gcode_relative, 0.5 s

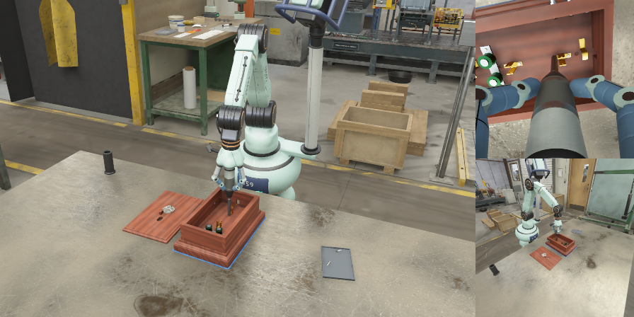R 406 57 164, -2 -2 -100, -74 67 0, 30, tips 0 -24 144, 20 13 145, -18 9 143. Base. Camera 1558 566 907, -82 -34 -45, -39 92 2

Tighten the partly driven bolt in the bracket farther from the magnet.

G91 G1 X1.0 Y-0.6 Z15.8 A0.0 B0.0 C0.0 S14.9
M100 (index) 1.6 1.3 1.0
M100 (middle) 1.5 0.2 -1.2
